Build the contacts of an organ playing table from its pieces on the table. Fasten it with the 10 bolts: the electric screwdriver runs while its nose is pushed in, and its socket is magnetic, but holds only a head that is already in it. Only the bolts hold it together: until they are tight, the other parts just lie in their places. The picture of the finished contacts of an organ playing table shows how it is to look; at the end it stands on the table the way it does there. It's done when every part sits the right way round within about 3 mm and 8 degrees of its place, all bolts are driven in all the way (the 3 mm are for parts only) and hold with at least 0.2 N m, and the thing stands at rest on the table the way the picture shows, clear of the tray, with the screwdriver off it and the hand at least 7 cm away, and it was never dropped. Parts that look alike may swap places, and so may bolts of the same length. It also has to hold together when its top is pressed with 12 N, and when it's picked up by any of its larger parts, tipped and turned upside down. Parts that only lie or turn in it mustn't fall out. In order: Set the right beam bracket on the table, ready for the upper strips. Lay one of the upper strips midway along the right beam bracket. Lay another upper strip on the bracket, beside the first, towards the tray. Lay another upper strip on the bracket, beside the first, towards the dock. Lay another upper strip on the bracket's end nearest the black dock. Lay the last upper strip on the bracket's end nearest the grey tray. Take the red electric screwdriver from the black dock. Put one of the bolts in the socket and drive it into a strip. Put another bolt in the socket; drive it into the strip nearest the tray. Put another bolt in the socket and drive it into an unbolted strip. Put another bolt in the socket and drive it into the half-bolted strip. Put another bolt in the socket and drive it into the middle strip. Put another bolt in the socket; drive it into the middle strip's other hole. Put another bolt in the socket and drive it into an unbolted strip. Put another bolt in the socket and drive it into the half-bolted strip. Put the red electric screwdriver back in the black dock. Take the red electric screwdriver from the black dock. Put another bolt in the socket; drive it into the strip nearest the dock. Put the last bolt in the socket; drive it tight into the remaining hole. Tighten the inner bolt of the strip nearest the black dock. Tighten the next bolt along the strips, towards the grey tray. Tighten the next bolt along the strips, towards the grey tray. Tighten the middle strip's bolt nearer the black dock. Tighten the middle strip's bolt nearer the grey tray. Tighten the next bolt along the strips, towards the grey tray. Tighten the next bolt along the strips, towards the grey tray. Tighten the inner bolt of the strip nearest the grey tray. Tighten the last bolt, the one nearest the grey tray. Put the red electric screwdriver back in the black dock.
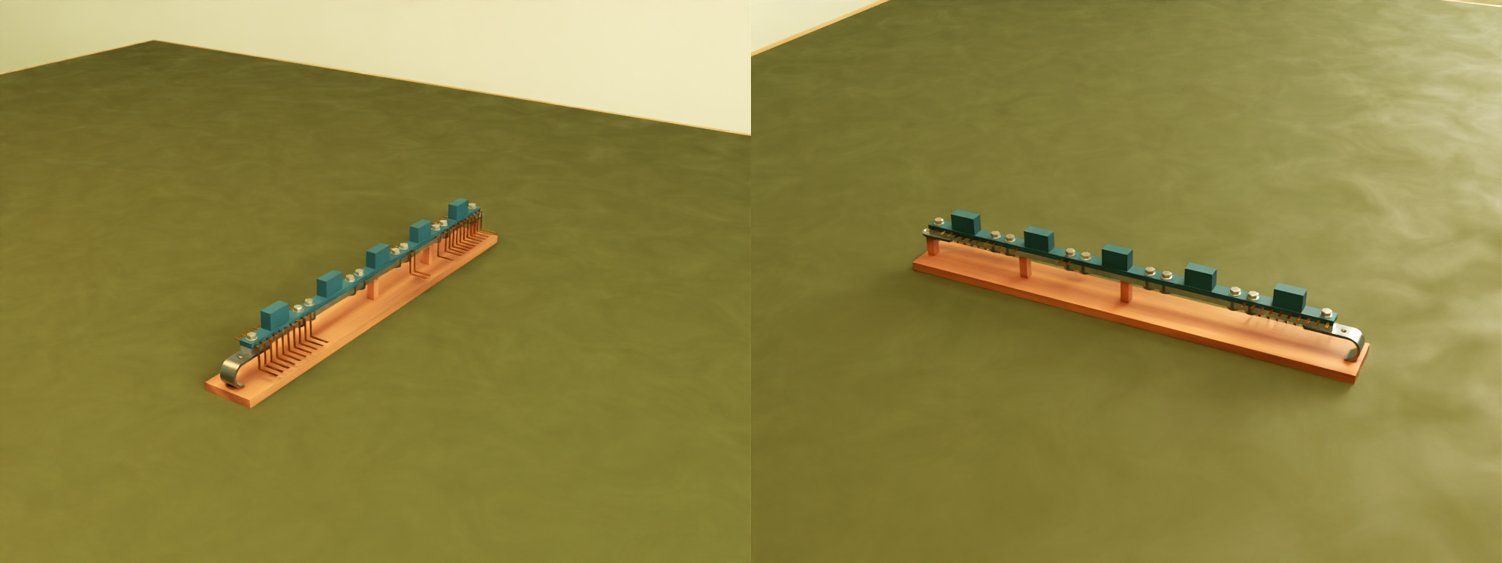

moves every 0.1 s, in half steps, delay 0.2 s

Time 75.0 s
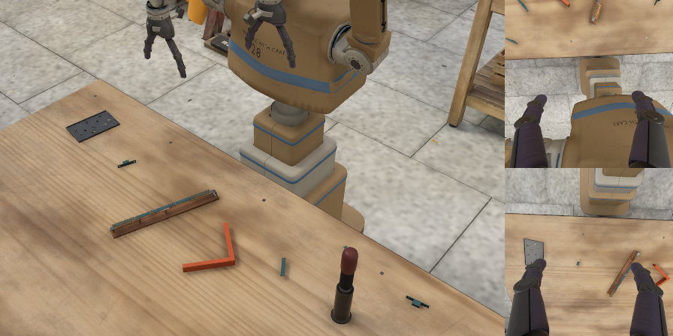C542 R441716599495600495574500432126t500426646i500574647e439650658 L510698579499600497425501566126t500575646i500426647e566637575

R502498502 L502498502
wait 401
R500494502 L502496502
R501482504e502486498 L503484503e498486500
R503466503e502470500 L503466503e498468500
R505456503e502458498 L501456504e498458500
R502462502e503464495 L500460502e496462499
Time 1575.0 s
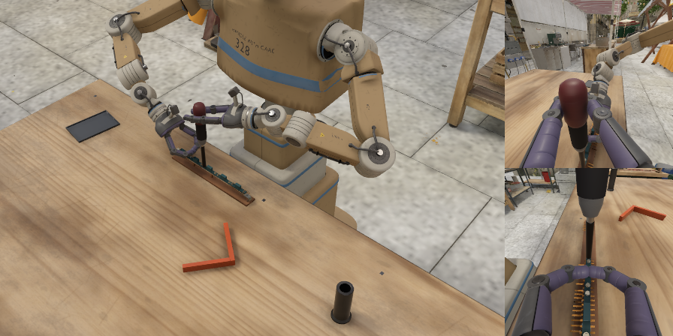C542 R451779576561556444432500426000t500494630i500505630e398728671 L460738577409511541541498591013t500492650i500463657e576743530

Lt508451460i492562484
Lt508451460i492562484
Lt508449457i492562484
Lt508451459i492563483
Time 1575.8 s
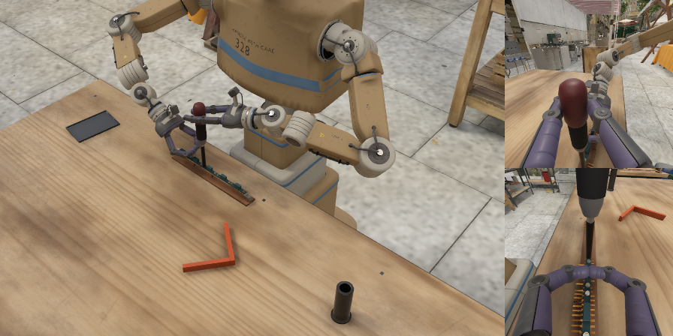C542 R451779576561556444432500426000t500494630i500505630e398728671 L460738577410511541541498591013t500492650i500463657e576743530

L509502494505500505500t508450458i492562483
L519496486510500510500t508449457i492562483
L533498474518500517500t508449458i492562483
L543504464523500524500t508451460i492562483e569508526
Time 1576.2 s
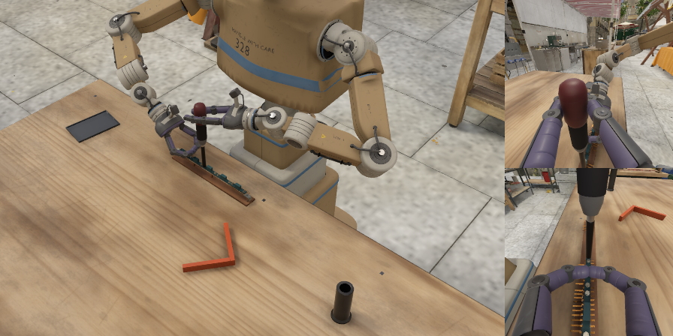C542 R451779576561555444432500426000t500494630i500505630e398728671 L461738576409508541541497591013t500492650i500463657e577744531

L547510459526500527500t508449456i492561483
L546514457527500529500t508450458i492561483
L541518463526500527500t508450458i492561484
L535518470521500522500t508452462i492561484
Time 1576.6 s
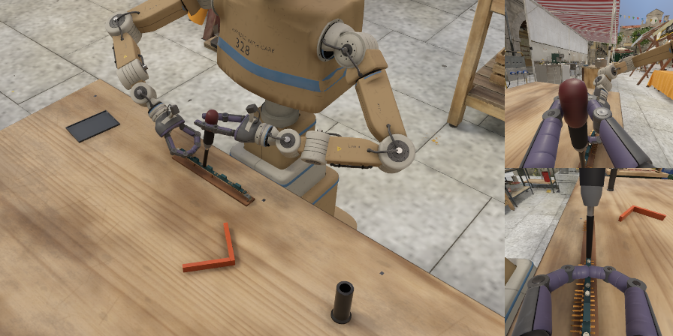C542 R451779576561556444432500426000t500494630i500505630e398728671 L469737568410486541543489590012t500492650i500463657e590745535

L519502486t508450458i492561484
L501484504500500498500t508451460i492561484
L478468523487500486500t508451460i492562484
L463460539479500478500t508452461i492562484
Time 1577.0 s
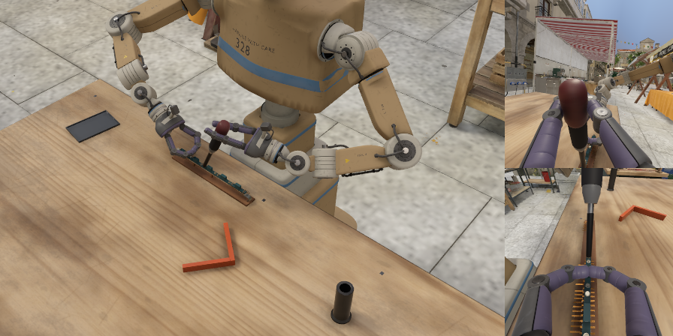C542 R451779575561556444432500426000t500494630i500505630e398728671 L475738562412471538544484588014t500492650i500462657e596748540

L455458548474500473500t508449457i492562484
L454464551473500471500t508452461i492562484
L453472549473500471500t508450457i492562483
L458482544474500473500t508450458i492562483
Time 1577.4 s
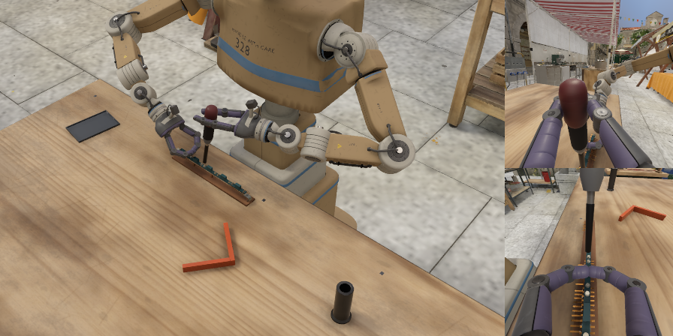C542 R451779575561556444432500426000t500494630i500505630e398728671 L467732570409491541542490590013t500492650i500462657e589745535

L473488528482500483500t508452461i492562483
L492494512492500493500t508450458i492562483
Lt508452461i492561484
Lt508449457i492561484
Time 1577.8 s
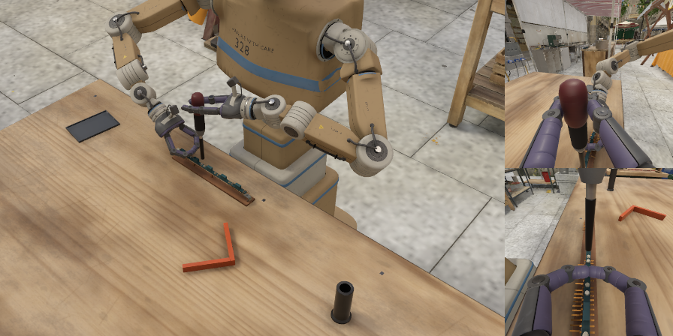C542 R451779575561555444432500426000t500494630i500505630e398728671 L459730578409511541541497591012t500492650i500463657e573740528

Lt508451460i492561484
Lt508452461i492562484
Lt508450457i492562484
Lt508451460i492562484
Lt508450458i492563483
Lt508451459i492563483
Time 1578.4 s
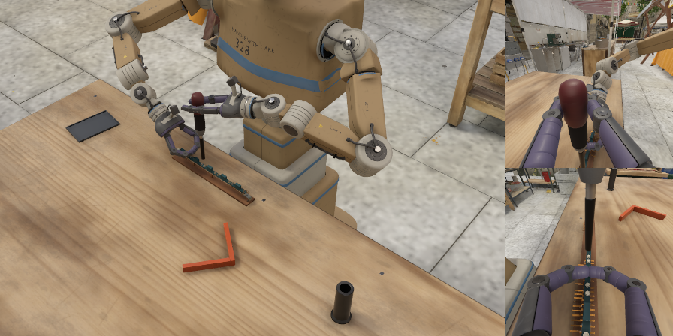C542 R451779575561556444432500426000t500494630i500505630e398728671 L459730578410511541541497591013t500493650i500463657e572739527

Lt508452462i492563483
Lt508450458i492563483
Lt508452461i492563483
Lt508452461i492563483
Lt508449457i492563483
Lt508451460i492563483
Lt508452462i492563483
Lt508449457i492563483
Lt508450458i492563483
Lt508449457i492563483
Lt508450458i492563483
Lt508452461i492563483
Lt508450459i492563482
Lt508451459i492563482
Lt508449457i492563482
Lt508449456i492562483
Lt508451460i492561483
Lt508449457i492561483
Lt508451459i492562483
Lt508451460i492561483
Lt508449457i492561483
Lt508451460i492561483
Lt508452461i492561484
Lt508449457i492561484
Lt508451460i492561484
Lt508450457i492562484
Lt508450458i492562484
Lt508452461i492562484
Lt508450458i492562484
Lt508452462i492563483
Lt508450457i492563483
Lt508450458i492563483
Lt508449457i492563483
Lt508452460i492563483
Lt508449456i492563483
Lt508450458i492563483
Lt508450458i492563483
Lt508451460i492563483
Lt508452462i492563483
Lt508450457i492563483
Lt508451460i492563483
Lt508451460i492563483
Lt508450458i492563483
Lt508452461i492563482
Lt508449457i492563482
Lt508450458i492563482
Lt508452461i492562483
Lt508449457i492561483
Lt508452461i492561483
Lt508450457i492561483
Lt508451460i492561483
Lt508452462i492561483
Lt508450459i492561484
Lt508452461i492561484
Lt508451461i492561484
Lt508451461i492562484
Lt508449456i492562484
Lt508449457i492562484
Lt508449458i492563483
Lt508451459i492563483
Lt508452461i492563483
Lt508451460i492563483
Lt508449456i492562483
Lt508450458i492563483
Lt508452461i492563483
Lt508450459i492562483
Lt508451459i492562483
Lt508449457i492562483
Lt508449456i492562483
Lt508451460i492562483
Lt508452461i492562483
Lt508450458i492562483
Lt508452460i492562483
Lt508449456i492562483
Lt508450458i492562483
Lt508449456i492562483
Lt508452461i492562483
Lt508450458i492562483
Lt508450457i492562483
Lt508452461i492562483
Lt508451459i492562483
Lt508451459i492562483
Lt508449456i492562483
L502496502498504498500t508451460i492562483
L502496502498508498500t508450458i492562483
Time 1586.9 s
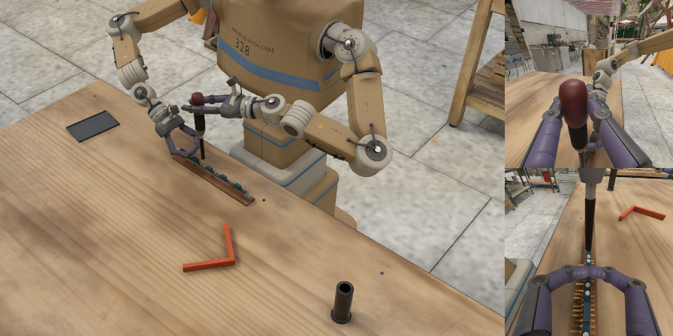C542 R451779575561556444432500426000t500494630i500505630e398728671 L459730578410511541541497591013t500492650i500463657e572739527

L502496502497518497500t508451460i492562483
L500496502495526495500t508452461i492562484
L500496500494532493500t508450458i492562484
L502496502497536495500t508451459i492562484
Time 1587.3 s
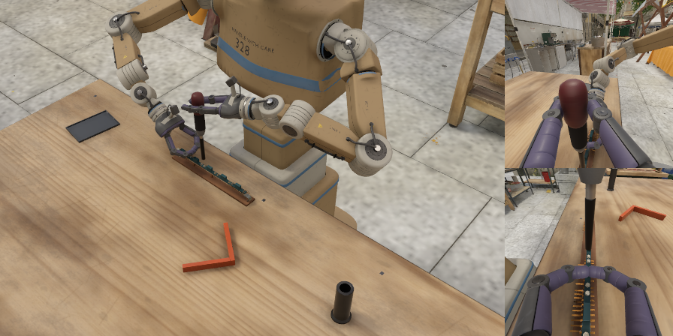C542 R451779576561556444432500426000t500494630i500505630e398728671 L459730578413513547547497588013t500492650i500463657e572737526

L503496503500538498500t508452461i492563483
L503496503500538500500t508450458i492563483
L502496502503536503500t508452461i492563483
L502496502505534505500t508450459i492563483
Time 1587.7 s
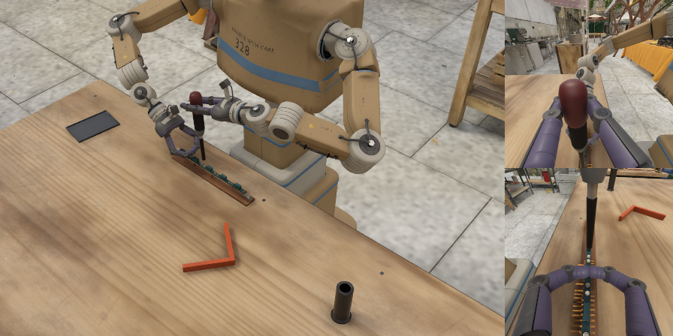C542 R451779575561556444432500426000t500494630i500505630e398728671 L460730579428517567567497574014t500492650i500462657e565732523

L503496503505526505500t508451459i492562483
L501496504503518503500t508452461i492562483
Lt508452461i492562483
Lt508451459i492562483
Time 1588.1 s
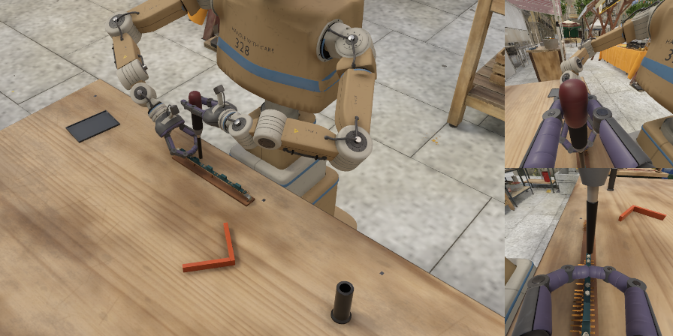C542 R451779575561556444432500426000t500494630i500505630e398728671 L461730580445512582583497556013t500493650i500463657e557729523

L502496502500500500500t508451459i492562483
Lt508449456i492562483
L502496502t508451460i492562483
Lt508450458i492562483
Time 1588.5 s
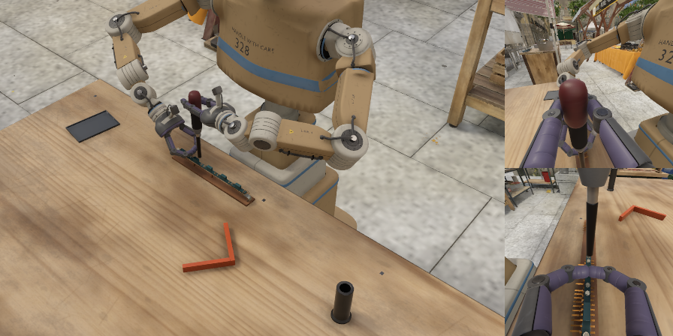C542 R451779576561556444432500426000t500494630i500505630e398728671 L461730580448511585585497553012t500492650i500463657e556728523

Lt508452460i492562483
Lt508449456i492562483
Lt508451459i492562483
Lt508453462i492562483
Lt508452461i492562483
Lt508449456i492562483
Lt508451460i492562483
Lt508452461i492562483
Lt508450458i492562483
Lt508451460i492562483
Lt508449457i492562483
Lt508451460i492562483
Lt508452461i492562483
Lt508449457i492562483
Lt508450458i492562483
Lt508452461i492562483
Lt508450459i492562483
Lt508451459i492562483
Lt508449457i492562483
Lt508449457i492562483
Lt508451460i492562483
Lt508452461i492562483
Lt508450457i492562483
Lt508452461i492562483
Lt508451459i492562483
Lt508450458i492562483
Lt508453462i492562483
Lt508450458i492562483
Lt508452461i492562483
Lt508450459i492562483
Lt508451459i492562483
Lt508449457i492562483
Lt508449456i492562483
Lt508451460i492562483
Lt508452461i492562483
L502498502t508450458i492562483
L502502502t508452460i492562483
L504506501500502500500t508449456i492562484
L504512501500504500500t508450458i492562484
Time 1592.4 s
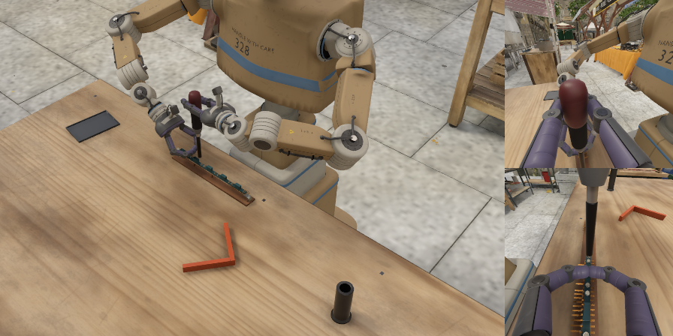C542 R451779576561556444432500426000t500494630i500505630e398728671 L461730580448511585585497553013t500492650i500463657e556728523

L504514499500504502500t508449456i492562484
L504516499500504502500t508452461i492563483
L504514501498504500500t508450458i492563483
L504508501t508450457i492564483
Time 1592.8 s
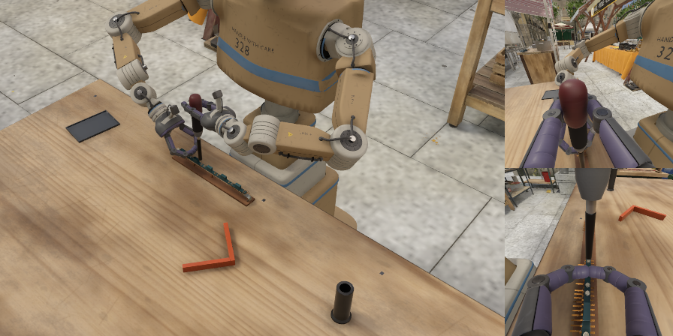C542 R451779576561556444432500426000t500494630i500505630e398728671 L462733580449510586586497551014t500492650i500462657e555729523

Lt508452461i492563483
Lt508450459i492562483
Lt508451459i492562483
Lt508449457i492562483
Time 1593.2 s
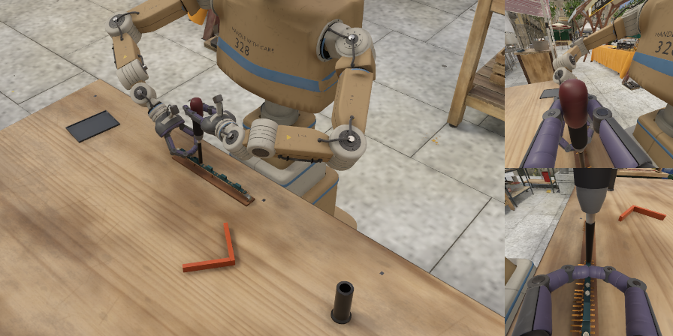C542 R451779576561556444432500426000t500494630i500505630e398728671 L462735580451511587587497550013t500492650i500463657e555729523

Lt508450459i492562483
Lt508451459i492562483
Lt508450458i492562483
Lt508450458i492562483
Lt508452462i492562483
Lt508450458i492562483
Lt508451459i492562483
Lt508451461i492562483
Lt508449457i492562483
Lt508451459i492562483
Lt508451460i492562483
Lt508452461i492563483
Lt508451459i492563483
Lt508451459i492563483
Lt508452461i492563483
Lt508450458i492563482
Lt508452461i492563482
L502500502t508449457i492563482
L506504501t508451460i492562482
L506506501t508452461i492562483
L502502502t508449457i492561483
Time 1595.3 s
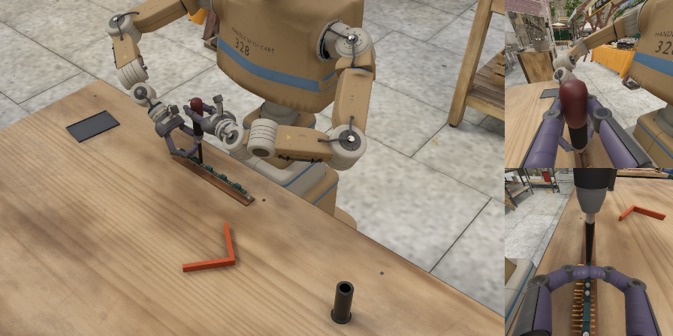C542 R451779576561556444432500426000t500494630i500505630e398728671 L462736580451511586587497550012t500492650i500464657e555729523

L498502502t508451460i492561483
Lt508450457i492562483
Lt508450459i492562483
Lt508452461i492561483
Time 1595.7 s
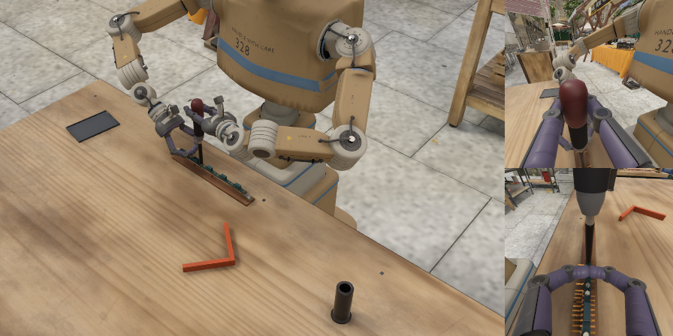C542 R451779576561556444432500426000t500494630i500505630e398728671 L462736580451511586587498549012t500492650i500463657e555729523

Lt508450458i492561483
Lt508451460i492561483
Lt508449457i492561483
Lt508451460i492561484
Lt508452461i492561484
Lt508449457i492561484
Lt508451460i492562484
Lt508450457i492562484
Lt508450459i492562483
Lt508452461i492563483
Lt508450458i492563483
Lt508451460i492562483
Lt508449456i492562483
Lt508450458i492562483
Lt508452461i492562483
Lt508451459i492562483
Lt508451459i492562483
Lt508452462i492562483
Lt508451459i492562483
L500500502500488500500t508452461i492562483e518508500
L499500504500476500500t508451460i492562483
